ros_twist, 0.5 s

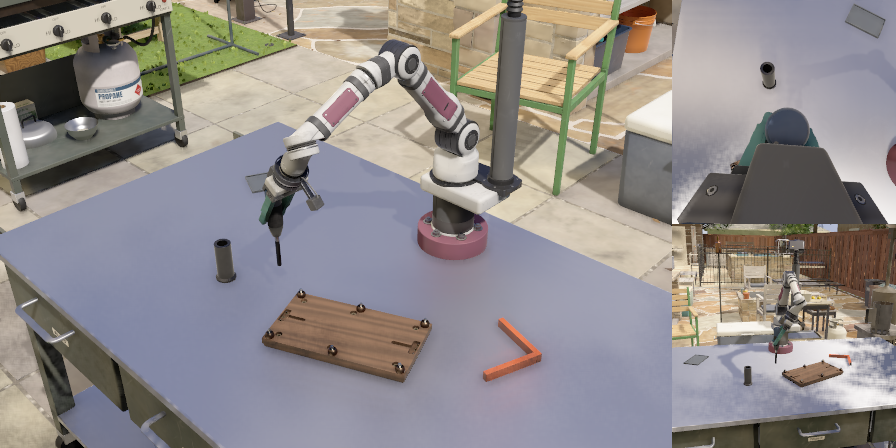R 445 -132 216, -6 -51 -86, -100 7 3, 34. Camera 1370 1070 1114, -58 -63 -52, -72 69 -3

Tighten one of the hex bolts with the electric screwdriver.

twist: {linear: {x: -0.023, y: 0.095, z: -0.047}, angular: {x: 0.02, y: -0.05, z: 0.12}}
gripper: {position: 0.000}
